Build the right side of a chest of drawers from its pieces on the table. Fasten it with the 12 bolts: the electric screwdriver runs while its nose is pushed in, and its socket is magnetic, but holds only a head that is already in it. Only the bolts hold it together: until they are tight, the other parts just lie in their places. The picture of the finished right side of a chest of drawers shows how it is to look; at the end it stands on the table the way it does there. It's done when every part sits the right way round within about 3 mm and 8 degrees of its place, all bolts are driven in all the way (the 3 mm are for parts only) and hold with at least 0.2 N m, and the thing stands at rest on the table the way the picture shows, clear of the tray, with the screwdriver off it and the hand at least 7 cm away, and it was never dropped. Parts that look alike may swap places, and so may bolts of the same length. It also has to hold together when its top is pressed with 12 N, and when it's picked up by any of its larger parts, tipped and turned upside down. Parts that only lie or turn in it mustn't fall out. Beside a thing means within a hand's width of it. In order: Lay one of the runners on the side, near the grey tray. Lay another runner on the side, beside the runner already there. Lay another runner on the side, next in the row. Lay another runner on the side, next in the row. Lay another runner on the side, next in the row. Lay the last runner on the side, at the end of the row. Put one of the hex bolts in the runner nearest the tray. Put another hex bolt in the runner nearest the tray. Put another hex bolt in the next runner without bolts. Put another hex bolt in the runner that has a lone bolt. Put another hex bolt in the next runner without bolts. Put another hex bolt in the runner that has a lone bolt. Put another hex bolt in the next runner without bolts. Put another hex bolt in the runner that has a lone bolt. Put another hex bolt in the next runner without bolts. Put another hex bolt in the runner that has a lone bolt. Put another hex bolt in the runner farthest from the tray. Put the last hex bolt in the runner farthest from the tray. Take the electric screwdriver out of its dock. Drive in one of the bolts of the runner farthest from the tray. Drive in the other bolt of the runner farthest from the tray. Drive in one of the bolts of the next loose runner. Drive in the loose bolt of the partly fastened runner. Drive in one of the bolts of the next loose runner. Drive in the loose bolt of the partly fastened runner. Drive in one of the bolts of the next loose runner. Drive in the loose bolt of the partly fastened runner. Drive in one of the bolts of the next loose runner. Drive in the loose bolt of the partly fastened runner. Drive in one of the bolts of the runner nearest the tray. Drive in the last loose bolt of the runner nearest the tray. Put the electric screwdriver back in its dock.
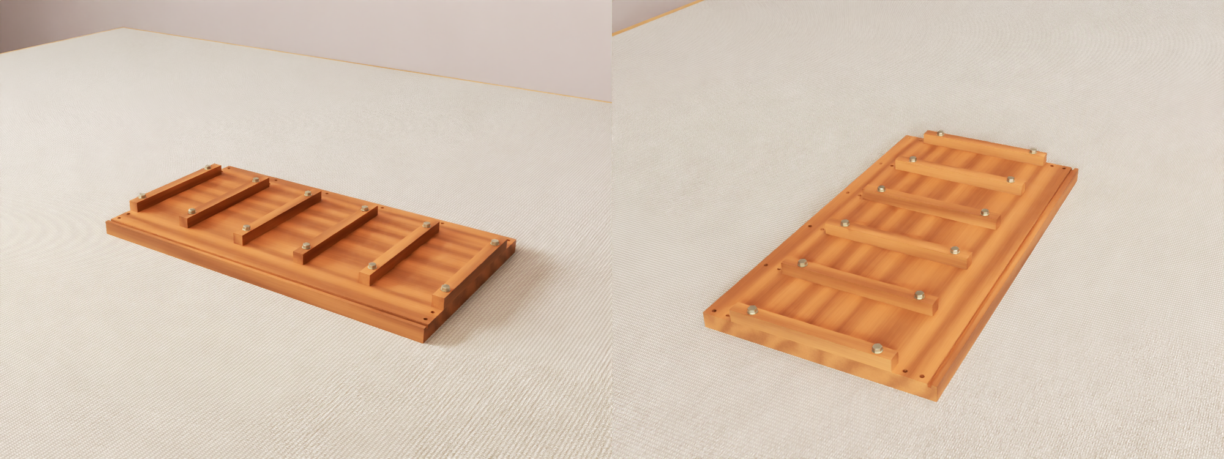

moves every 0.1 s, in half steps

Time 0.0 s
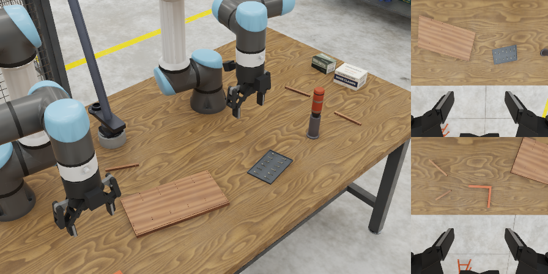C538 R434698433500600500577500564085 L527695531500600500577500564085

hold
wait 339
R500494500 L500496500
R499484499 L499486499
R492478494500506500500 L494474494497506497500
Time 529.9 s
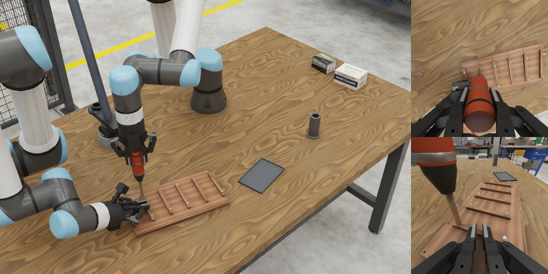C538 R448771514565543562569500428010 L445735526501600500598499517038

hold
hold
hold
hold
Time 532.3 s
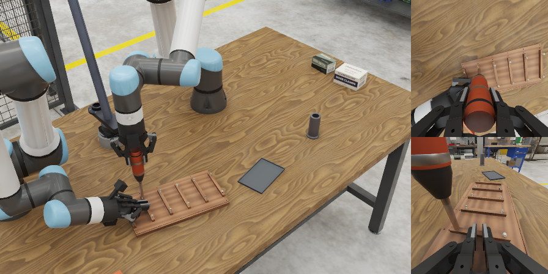C538 R448771515575543550556500417010 L445735526501600500598499517038

hold
hold
hold
hold
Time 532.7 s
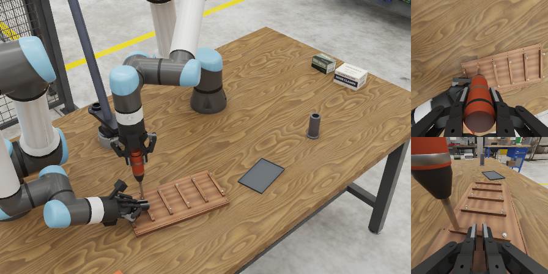C538 R448771515575543550556500417010 L445735526501600500598499517038

hold
hold
hold
hold
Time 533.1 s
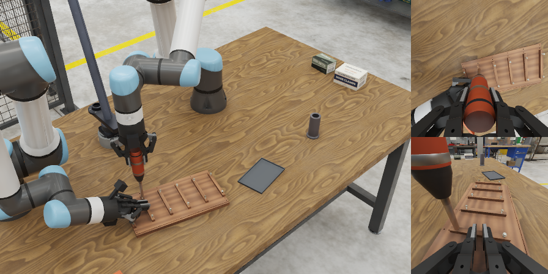C538 R448771515575543550556500417010 L445735526501600500598499517038

hold
hold
hold
hold
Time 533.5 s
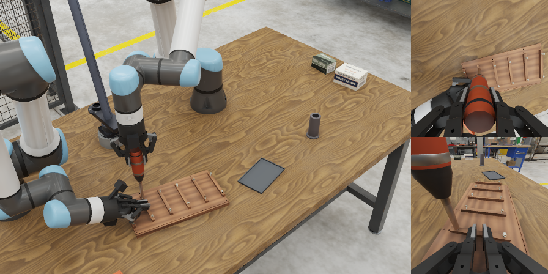C538 R448771515575543550556500417010 L445735526501600500598499517038

hold
hold
hold
hold
hold
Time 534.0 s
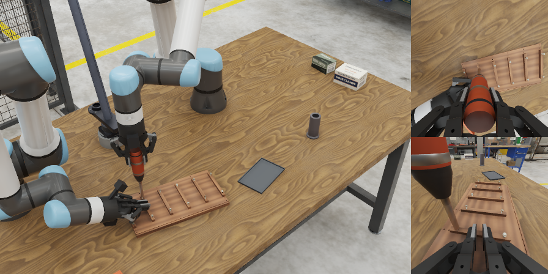C538 R448771515575543550556500417010 L445735526501600500598499517038

hold
hold
hold
hold
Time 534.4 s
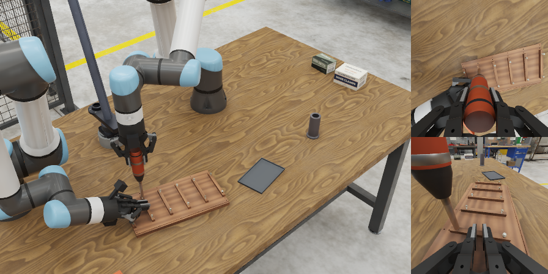C538 R448771515575543550555500417010 L445735526501600500598499517038

hold
hold
hold
hold
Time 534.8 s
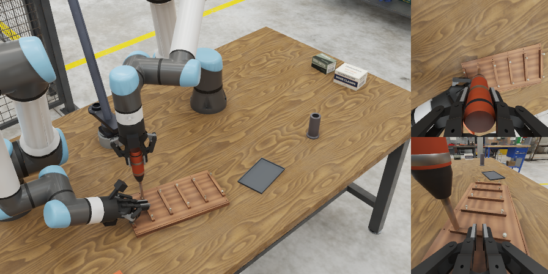C538 R448771515575543550555500417010 L445735526501600500598499517038

hold
hold
hold
hold
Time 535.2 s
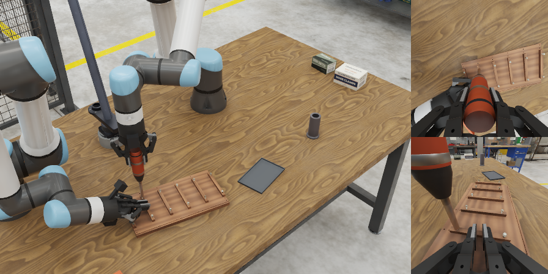C538 R448771515575543550556500417010 L445735526501600500598499517038

hold
hold
hold
hold
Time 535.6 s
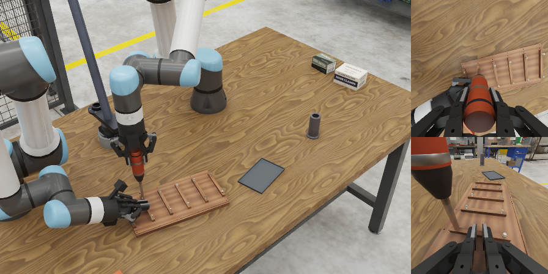C538 R448771515575543550556500417010 L445735526501600500598499517038

hold
hold
hold
hold
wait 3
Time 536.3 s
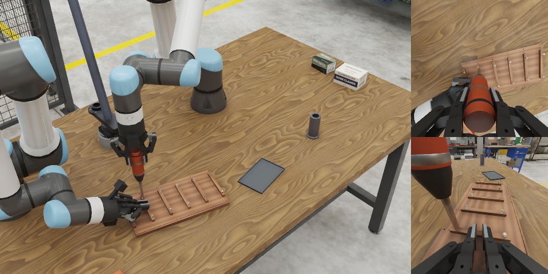C538 R448771515575543550556500417010 L445735526501600500598499517038

hold
hold
hold
hold
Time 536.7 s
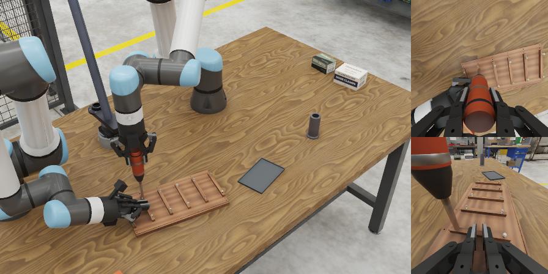C538 R448771515575543550555500417010 L445735526501600500598499517038

hold
hold
hold
hold
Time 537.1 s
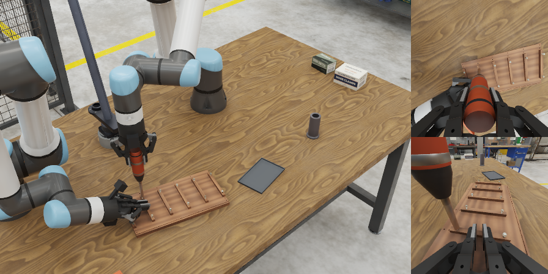C538 R448771515575543550556500417010 L445735526501600500598499517038

L499504501
L499506501
L499508501
hold
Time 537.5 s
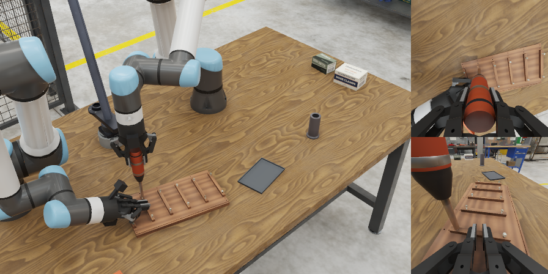C538 R448771515575543550555500417010 L445736526501600500598499517038

L499508501
L499508501
L499508501
L500508500
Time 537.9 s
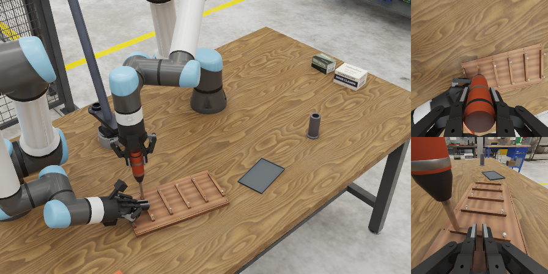C538 R448771515575543550555500417010 L445736526501600500598499517038

hold
hold
hold
hold
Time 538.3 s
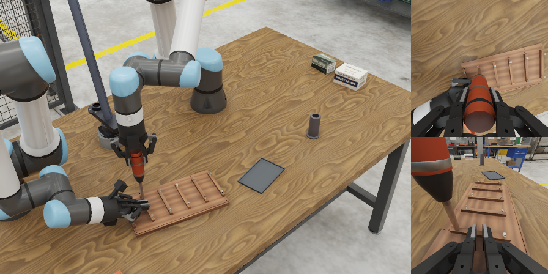C538 R448771515575543550555500417010 L445736526501600500598499517038

hold
hold
hold
L499508499
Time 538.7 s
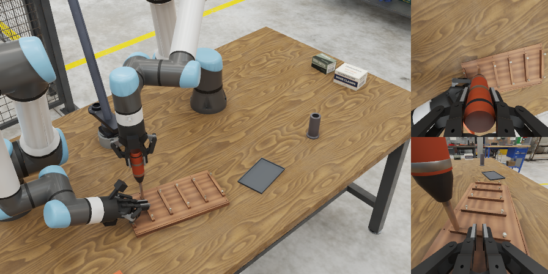C538 R448771515575543550555500417010 L445736526501600500598499517038

hold
L500506500
L500508500
hold
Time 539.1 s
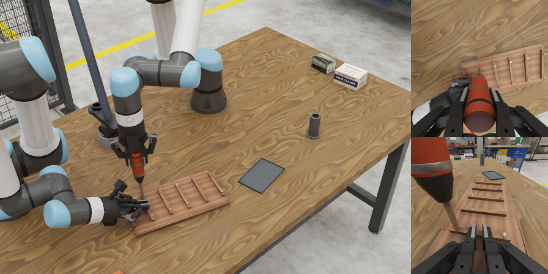C538 R448771515575543550556500417010 L445737526501600500598499517038

L499508501
hold
L499508501
L500510500
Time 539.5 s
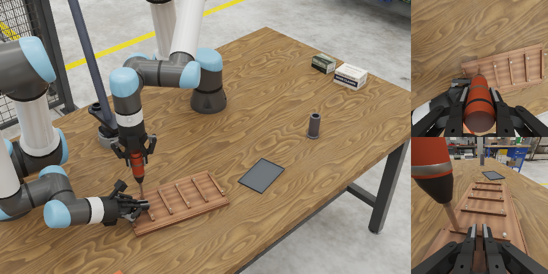C538 R448771515575543550556500417010 L445737526501600500598499517038

hold
hold
hold
L500510500
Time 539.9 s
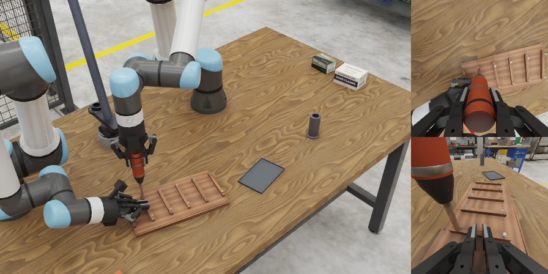C538 R448771515575543550555500417010 L445737526501600500598499517038

hold
L500510500
hold
L500512500
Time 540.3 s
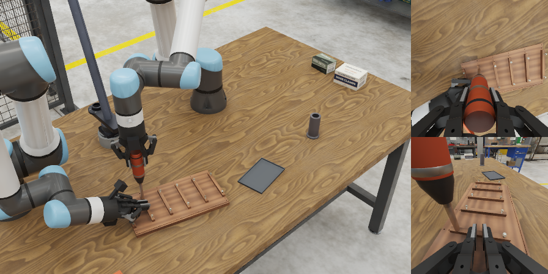C538 R448771515575543550555500417010 L445737526501600500598499517038

hold
hold
hold
hold
